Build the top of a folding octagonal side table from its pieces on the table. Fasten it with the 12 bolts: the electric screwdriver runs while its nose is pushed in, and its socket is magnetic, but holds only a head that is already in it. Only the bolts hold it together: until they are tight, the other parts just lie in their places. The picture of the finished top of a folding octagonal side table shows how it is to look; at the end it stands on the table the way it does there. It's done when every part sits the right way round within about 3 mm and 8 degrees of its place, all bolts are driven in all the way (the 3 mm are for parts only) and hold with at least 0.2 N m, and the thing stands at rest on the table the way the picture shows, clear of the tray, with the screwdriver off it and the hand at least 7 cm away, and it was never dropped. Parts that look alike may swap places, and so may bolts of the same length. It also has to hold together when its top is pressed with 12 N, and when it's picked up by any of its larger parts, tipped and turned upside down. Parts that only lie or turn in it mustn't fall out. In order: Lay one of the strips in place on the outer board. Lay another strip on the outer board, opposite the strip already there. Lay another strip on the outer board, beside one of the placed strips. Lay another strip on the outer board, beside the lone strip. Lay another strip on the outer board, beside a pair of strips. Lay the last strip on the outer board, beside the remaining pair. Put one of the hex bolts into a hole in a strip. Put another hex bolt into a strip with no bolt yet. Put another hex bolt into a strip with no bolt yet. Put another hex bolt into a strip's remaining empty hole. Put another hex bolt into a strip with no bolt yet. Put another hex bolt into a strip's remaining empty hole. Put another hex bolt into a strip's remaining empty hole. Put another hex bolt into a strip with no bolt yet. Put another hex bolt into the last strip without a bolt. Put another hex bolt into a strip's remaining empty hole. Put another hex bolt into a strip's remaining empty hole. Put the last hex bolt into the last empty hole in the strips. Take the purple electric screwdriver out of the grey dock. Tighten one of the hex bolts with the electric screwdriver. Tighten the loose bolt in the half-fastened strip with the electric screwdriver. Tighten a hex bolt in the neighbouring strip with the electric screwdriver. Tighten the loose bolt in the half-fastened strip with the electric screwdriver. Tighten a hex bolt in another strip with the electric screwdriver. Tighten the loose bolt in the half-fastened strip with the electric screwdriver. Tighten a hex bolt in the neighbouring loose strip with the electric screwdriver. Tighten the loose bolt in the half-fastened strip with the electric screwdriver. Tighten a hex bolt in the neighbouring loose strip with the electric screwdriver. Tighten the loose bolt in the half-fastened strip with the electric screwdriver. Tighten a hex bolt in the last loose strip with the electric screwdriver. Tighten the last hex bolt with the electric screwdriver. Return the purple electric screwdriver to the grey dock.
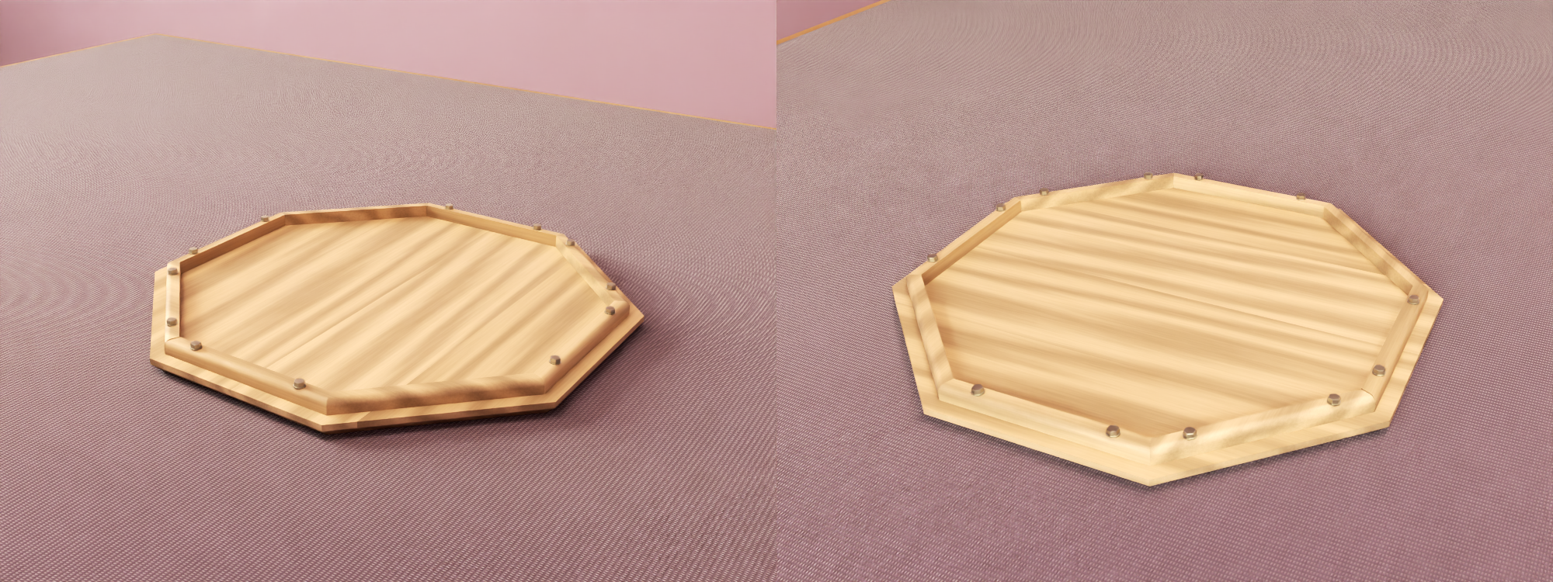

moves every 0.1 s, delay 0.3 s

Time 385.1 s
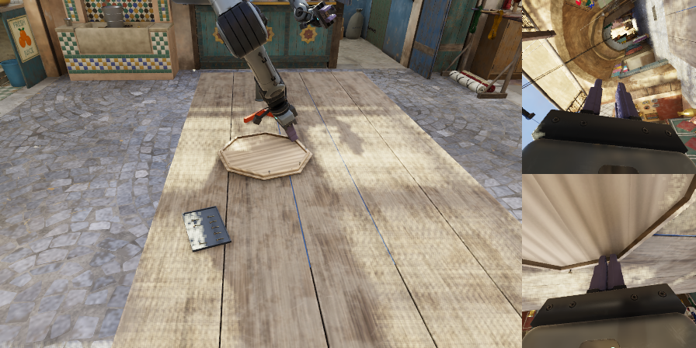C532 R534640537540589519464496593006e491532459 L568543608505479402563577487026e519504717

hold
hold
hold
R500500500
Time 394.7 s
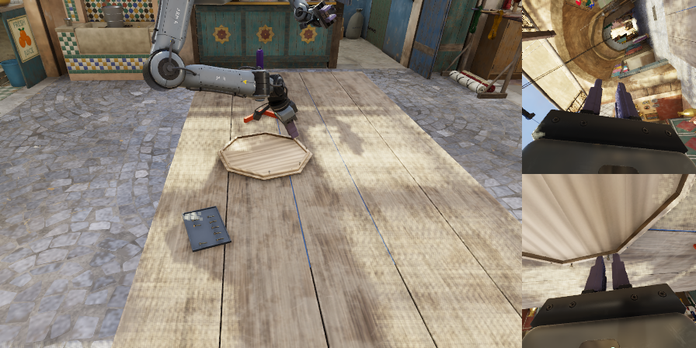C532 R534636537540589520464496593016e438561480 L568543608505479402563577487026e519504717

hold
hold
hold
hold
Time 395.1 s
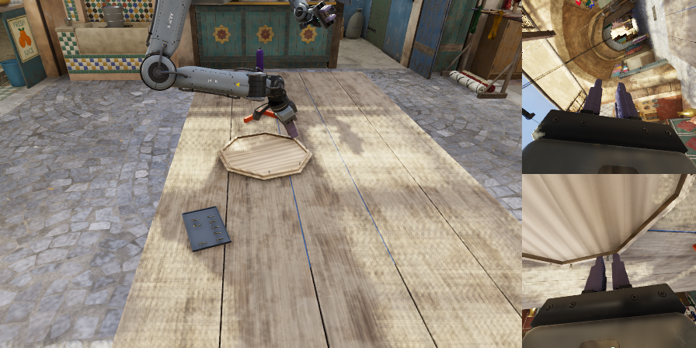C532 R533637537540590519464496593016e429566495 L568543608505479402563577487026e519504717

hold
hold
hold
R500500500500499500494
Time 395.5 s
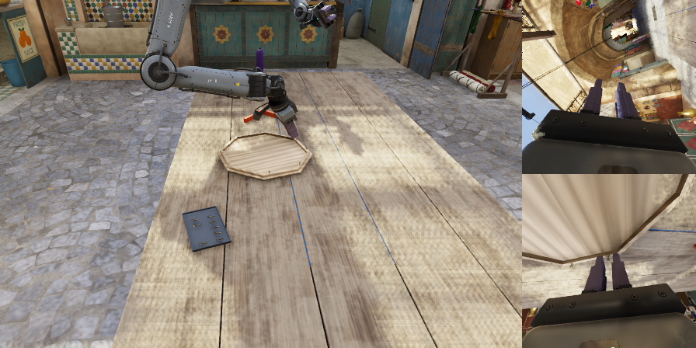C532 R534636537540590519464496593016e429566495 L568543608505479402563577487026e519504717

R498497497500498499500
R497494494499496498500
R494491489497491496500
R492488484496487494500
R490488479495486493500
R488489477494486493500
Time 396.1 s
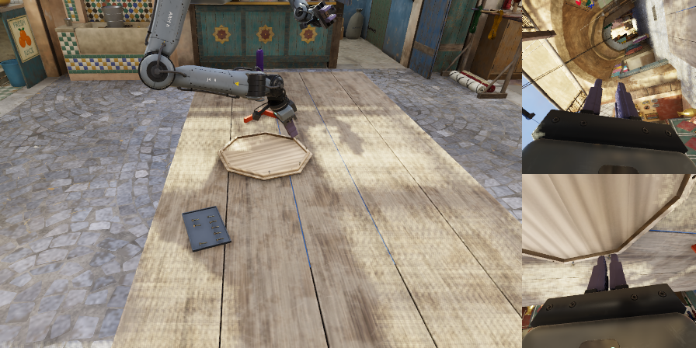C532 R533635535541589520461497592010e429565493 L568543608505479402563577487026e519504717

R488490475492486492500
R488492473491486491500
R486494472491486492500e483473478
R485495470491487492500
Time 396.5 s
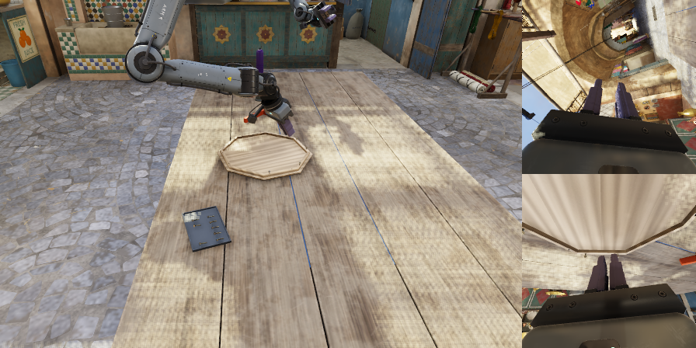C532 R528630527545586522443509582010e424557481 L568543608505479402563577487026e519504717

R486497470490488492500
R486499470489488491500
R485500471489488492500
R483501470488488492500
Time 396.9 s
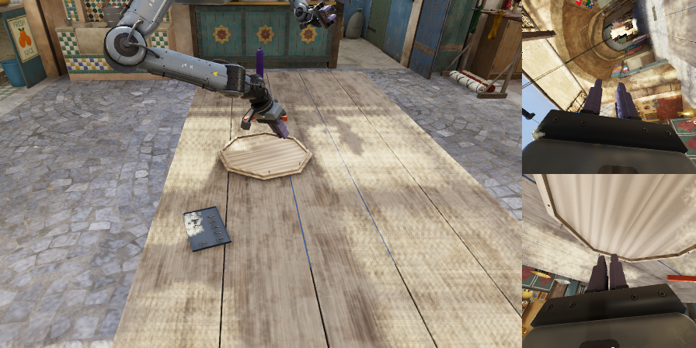C532 R522627514551583521429527565010e417545471 L568543608505479402563577487026e519504717

R484500468488488492500
R484500469488489493500
R485500469488489493500
R485501470488488493500
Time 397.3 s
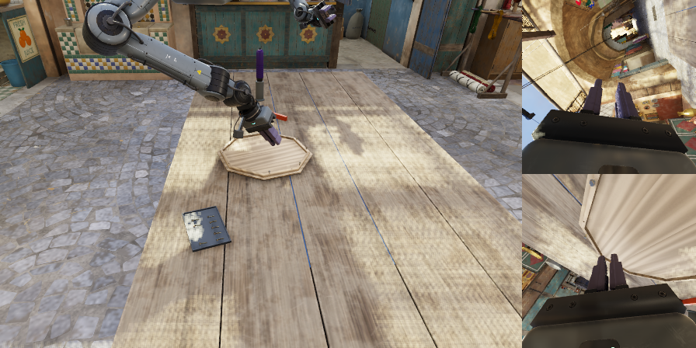C532 R516626501558579517424546545010e412532464 L568543608505479402563577487026e519504717

R485501472487488493500
R484501472487489494500
R484501474488490494500e491490502
R486501476489490494500e475505523
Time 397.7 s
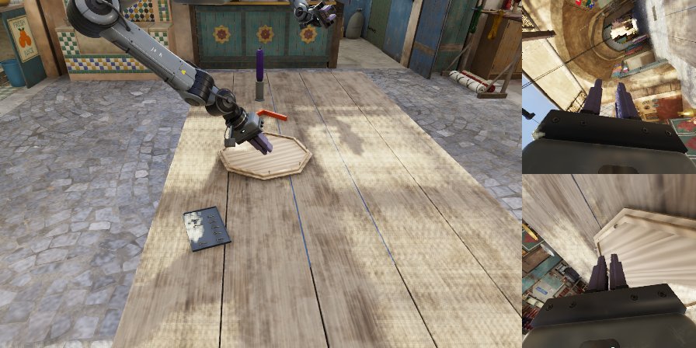C532 R509626487564576514423561520010e409521460 L568543608505479402563577487026e519504717

R486502477488490494500e467514536
R484502477488490495500e473513534
R483501476487489495500e480509526
R483499476487488494500e486506519
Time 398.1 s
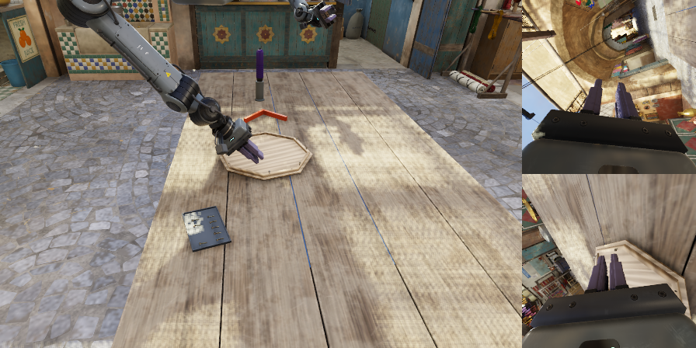C532 R502627475569572511428569495010e403518463 L568543608505479402563577487026e519504717

R483499477487488495500e490504515
R484499478487488495500e494503511
R486500478487488495500e497504507
R486500477487489495500e498505506
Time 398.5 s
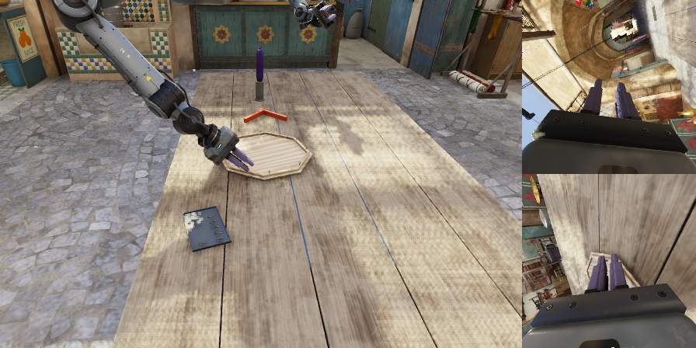C532 R495627465573568510438572469010e394522475 L568543608505479402563577487026e519505717

R486501478487488495500e499507506
R485502480487488495500e501508505
R485503482487488495500e503508503
R485504482487488496500e504508501
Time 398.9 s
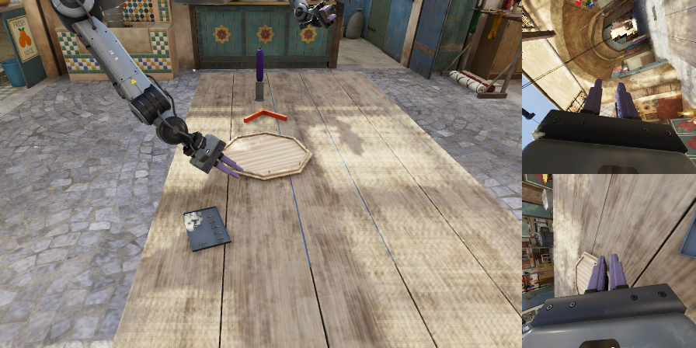C532 R488627455576564510451567445010e392524479 L568543608505479402563577487026e519504717

R485505482487488496500e506506496
R484506482487488496500
R484506483487488496500
R485506484487487496500
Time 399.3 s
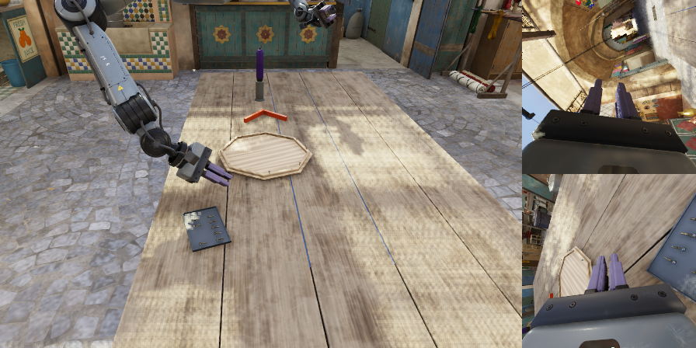C532 R481628446579561512468557424010e393528481 L568543608505479402563577487026e519504717

R486506486488487496500
R486506486488488496500
R486507487488488496500
R486507487488487496500
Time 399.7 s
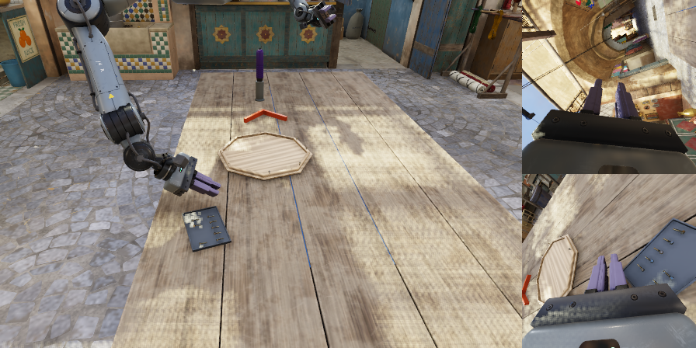C532 R474630439580558516487542410010e397527474 L568543608505479402563577487026e519504717

R486507487488487496500
R485508489488487496500
R485509490488487497500
R486509491489487497500
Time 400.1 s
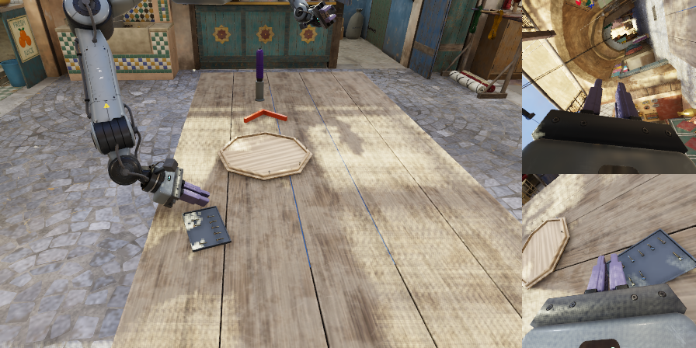C532 R468633433580556521508524403010e404527468 L568543608505479402563577487026e519504717

R488507492491490497500
R492505495494493498500
R495504498497496499500
R498502498
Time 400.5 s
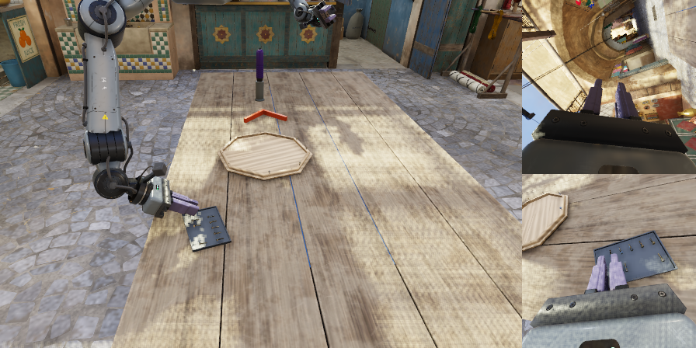C532 R461637428578556527529506404010e412530463 L568543608505479402563577487026e519504717

hold
hold
hold
hold
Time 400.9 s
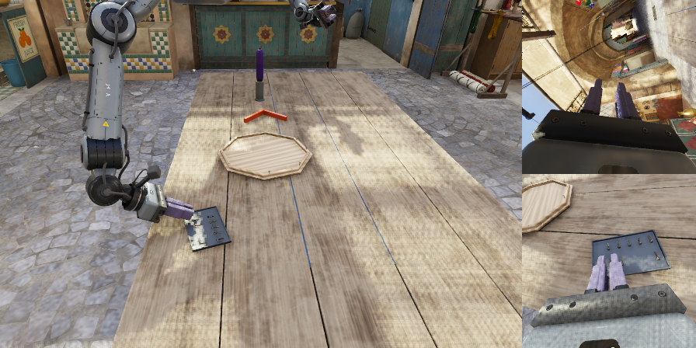C532 R458639426578556529536499407010e416533462 L568543608505479402563577487026e519504717

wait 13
R501500500
R503501501
R505501502
R505500502
R505500502
R505501502
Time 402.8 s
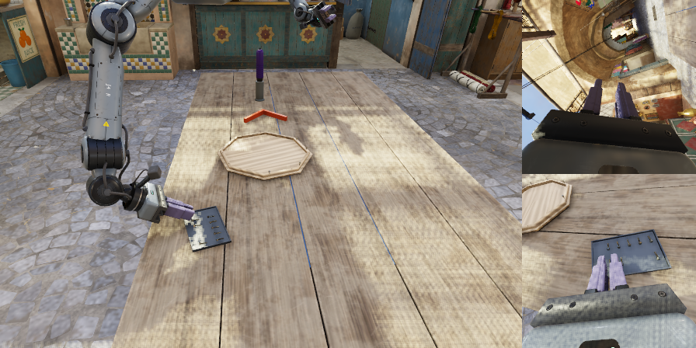C532 R459639427578556529535499406010e416533462 L568543608505479402563577487026e519504717

R505501502
R505501502
R505500502
R505500502
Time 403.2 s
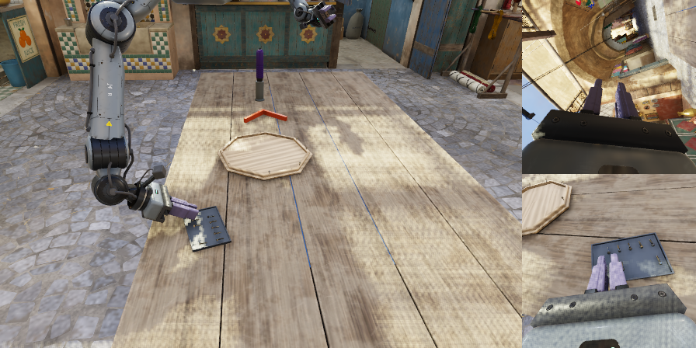C532 R461639428578556529535499406010e416532462 L568543608505479402563577487026e519504717

R505501502
R505501502
R505500502
R505500502
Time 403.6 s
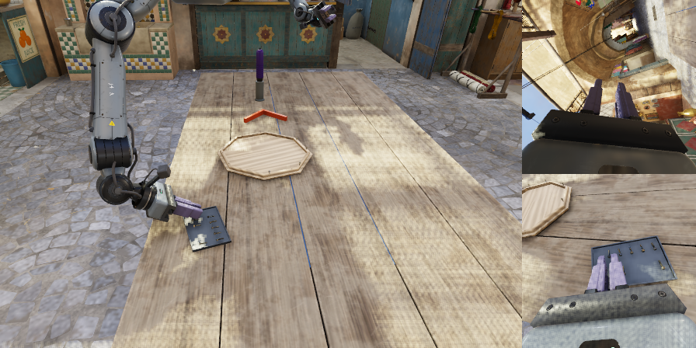C532 R464639428578556529535500406010e416532462 L568543608505479402563577487026e519504717

R505501502499501500500
R505501501
R505501502
R506501501
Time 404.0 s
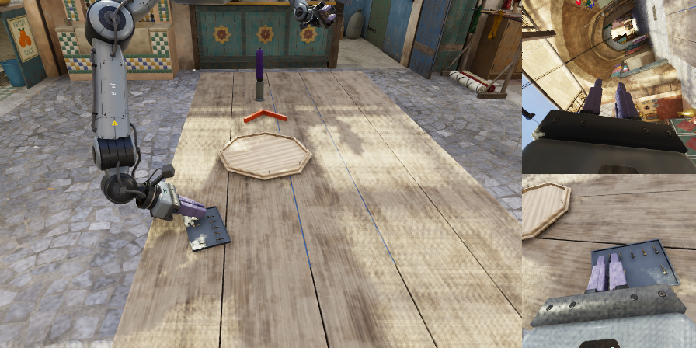C532 R466639429578556529535499406010e415532462 L568543608505479402563577487026e519504717

R505501501
R505501502
R505501502
R505501501
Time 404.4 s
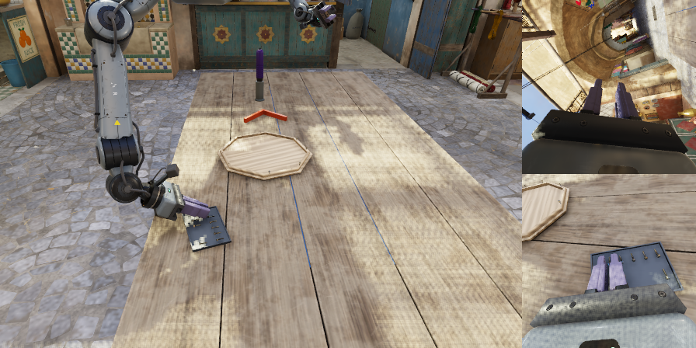C532 R468640430578556528535499406010e415532462 L568543608505479402563577487026e519504717

R504502501
R502503501
R500503501
R500503501
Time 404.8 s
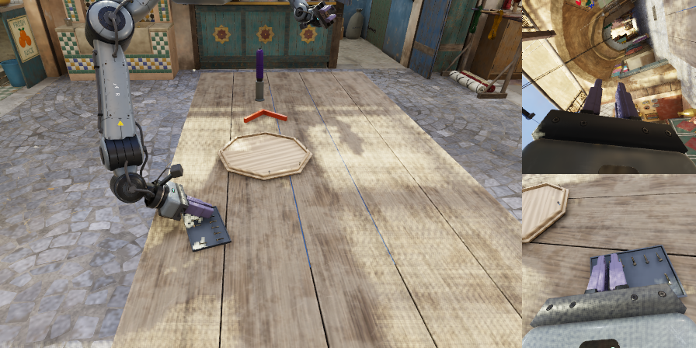C532 R470640431578556528535499406010e415532462 L568543608505479402563577487026e519504717

R500502500
R500502499
R500502500
R500502500
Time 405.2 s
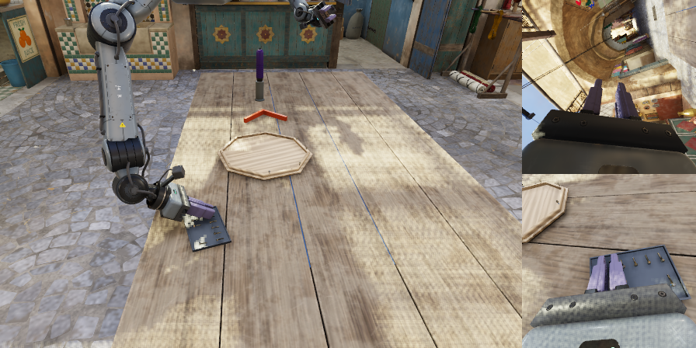C532 R471642431578556528535499406010e416533462 L568543608505479402563577487026e519504717

R500503501
R500503500
R500500501
hold
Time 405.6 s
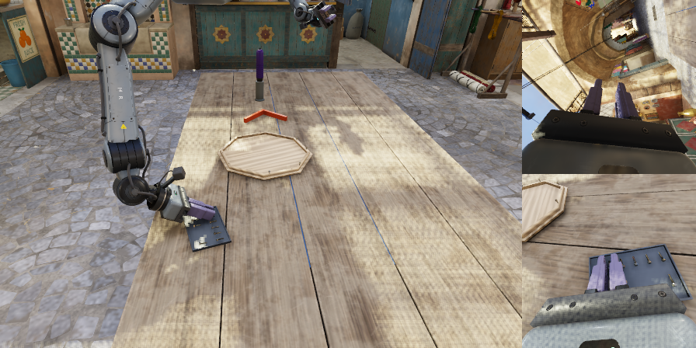C532 R471643431578556528535499406010e417534462 L568543608505479402563577487026e519504717

hold
hold
hold
hold
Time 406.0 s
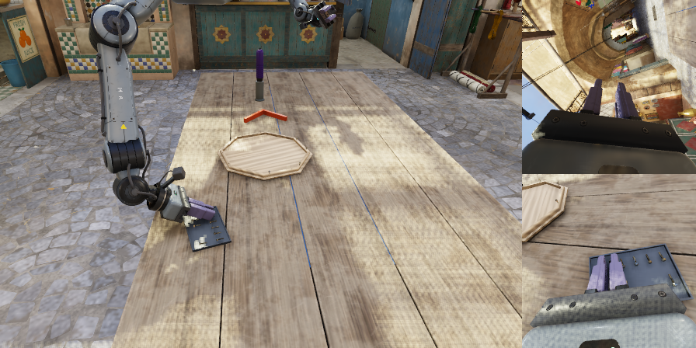C532 R471643431578556528535499406010e417534462 L568543608505479402563577487026e519504717

hold
R500501500
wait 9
R500500501
hold
R500501500
R500501500500500500490
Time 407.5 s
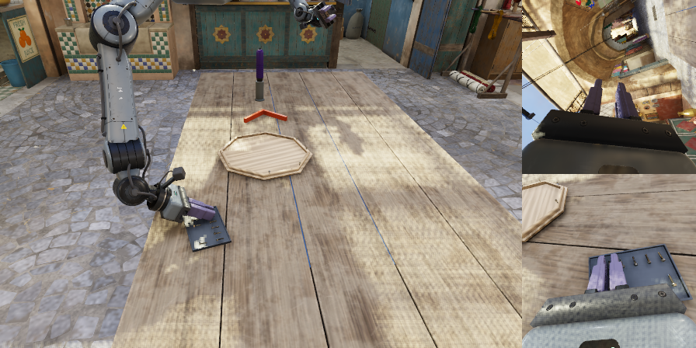C532 R471643431578556528535499406010e417534462 L568543608505479402563577487026e519504717

hold
hold
hold
hold
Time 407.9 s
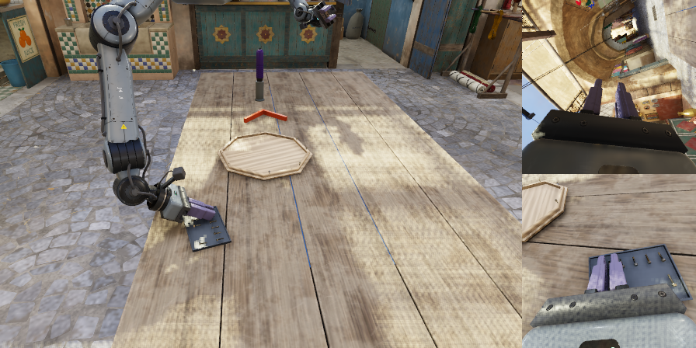C532 R471642431578556528535499406010e417534462 L568543608505479402563577487026e519504717

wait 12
R500498500
R500494500
R502488502502501501500e491484496
R504484505505502502500
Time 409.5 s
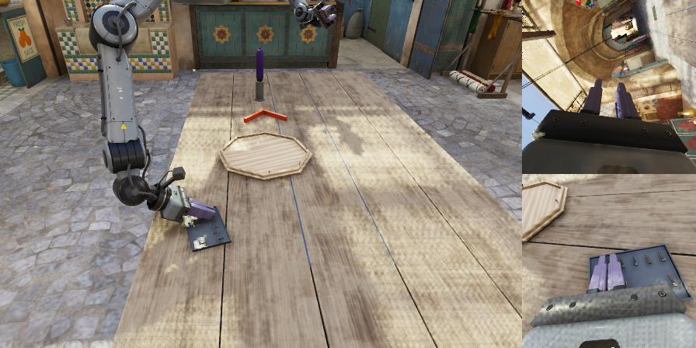C532 R471642431578556528535499406006e417534462 L568543608505479402563577487026e519504717

R507484511508504504500
R511486517511505506500
R513488522513506508500
R514489524514506509500
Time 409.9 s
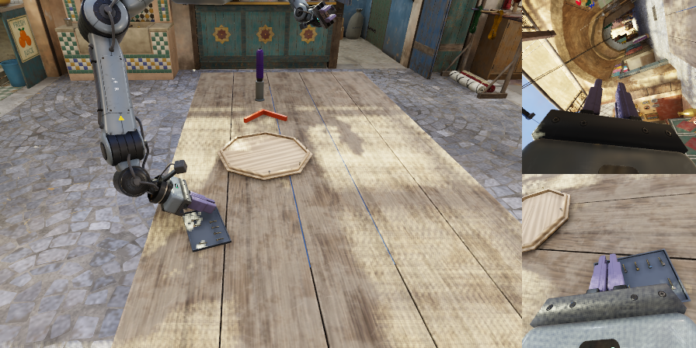C532 R472637433577557529532504405006e413528461 L568543608505479402563577487026e519504717

R514490525514506509500
R514491526513506510500
R513492527513506510500
R512492527513506510500e494496503
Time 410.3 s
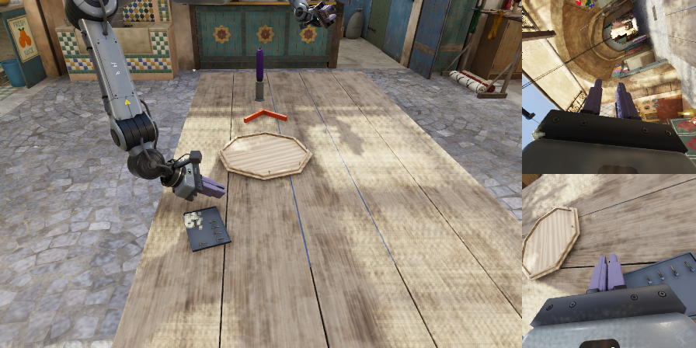C532 R478632443573560534521527406006e409520460 L568543608505479402563577487026e519504717

R512492528513506511500
R511494528513506511500e494503506
R511495530512506511500e492511511
R510495532512506512500e491515514
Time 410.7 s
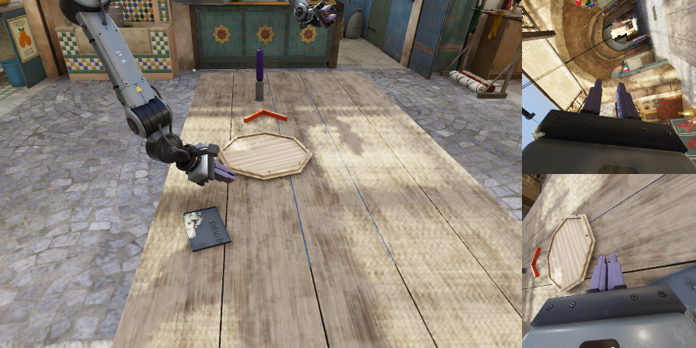C532 R484628455566564539506547412006e407516460 L568543608505479402563577487026e519504717

R509496532512505512500e493519515
R508497531511505512500e496522516
R507498531511505513500e499521514
R507499532510505514500
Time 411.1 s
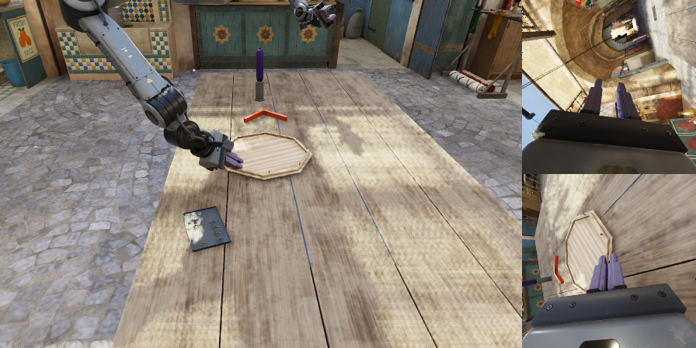C532 R488626469558567545488562423006e403520464 L568543608505479402563577487026e519504717

R507499532510505514500
R506499533509505515500
R505499534508505515500
R503499534508505515500
